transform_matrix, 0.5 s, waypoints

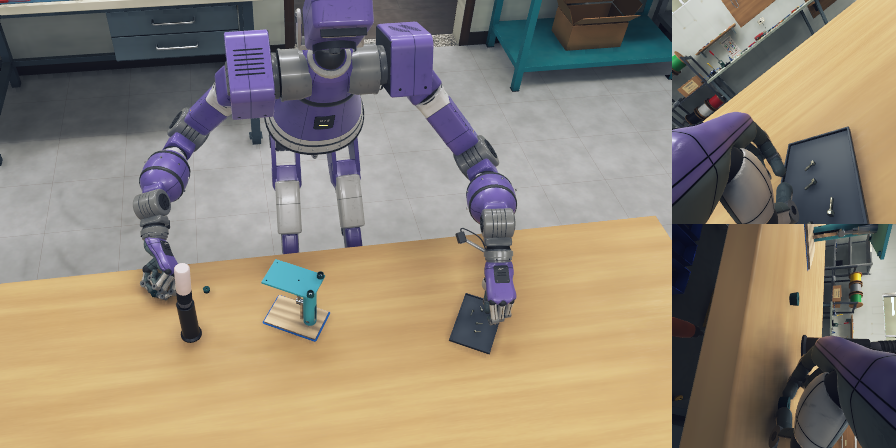R 396 -468 2, 56 -52 -64, 69 72 2, 3, tips 17 33 106, 18 60 107, 6 43 65, -10 41 58. L 590 304 28, 16 -2 -99, -98 11 -16, 2, tips 18 -34 106, 19 -59 108, 7 -44 74, -10 -40 66. Base. Camera 1502 -246 1362, -68 13 -72, 17 99 3
right matrix: -0.451 0.695 0.560 0.396 0.461 0.719 -0.520 -0.468 -0.764 0.024 -0.645 0.002; gripper: 0.003; thumb: 0.017 0.033 0.106; index: 0.018 0.060 0.107; middle: 0.006 0.043 0.065; ring: -0.010 0.041 0.058
left matrix: -0.107 -0.981 0.162 0.590 -0.994 0.105 -0.017 0.304 0.000 -0.163 -0.987 0.028; gripper: 0.002; thumb: 0.018 -0.034 0.106; index: 0.019 -0.059 0.108; middle: 0.007 -0.044 0.074; ring: -0.010 -0.040 0.066
base: 0.000 0.000 0.000

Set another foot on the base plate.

right matrix: -0.452 0.696 0.557 0.396 0.463 0.717 -0.521 -0.468 -0.763 0.022 -0.647 0.001; gripper: 0.000; thumb: 0.018 0.036 0.104; index: 0.019 0.055 0.105; middle: 0.006 0.044 0.063; ring: -0.010 0.043 0.056
left matrix: -0.108 -0.981 0.162 0.590 -0.994 0.107 -0.019 0.304 0.001 -0.163 -0.987 0.028; gripper: 0.003; thumb: 0.017 -0.035 0.107; index: 0.018 -0.060 0.108
